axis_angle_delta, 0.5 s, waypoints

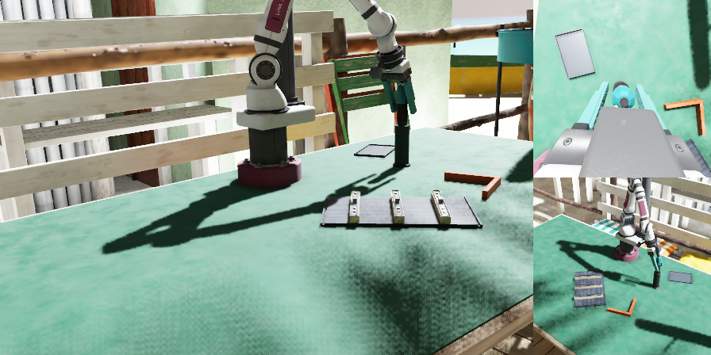R 162 342 160, -4 39 -92, 99 10 0, 50. Camera 1165 -850 396, -78 56 -26, 60 80 -5

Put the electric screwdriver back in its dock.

position: 0.1 -2.6 6.2
